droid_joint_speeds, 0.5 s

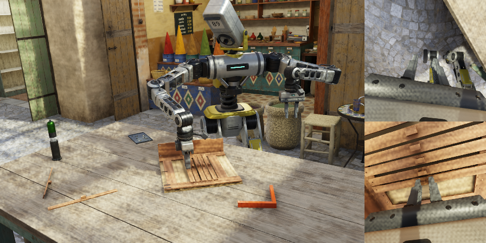R joints 75 50 -91 73 -94 76 -67, 507 -345 36, -2 2 -100, 100 -1 -2, 17. L joints 67 57 -66 131 83 -101 -120, 331 199 152, 1 0 -100, -18 -98 0, 32. Torso joints 377. Base. Camera 1886 -528 677, -95 12 -30, 14 99 -6

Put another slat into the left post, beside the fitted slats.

[-0.01, -0.01, 0.00, -0.04, 0.00, 0.00, -0.03, 0.91, 0.00, 0.00, 0.00, 0.00, 0.00, 0.00, 0.00, 0.71, 0.000, 0.000, 0.000, 0.000]
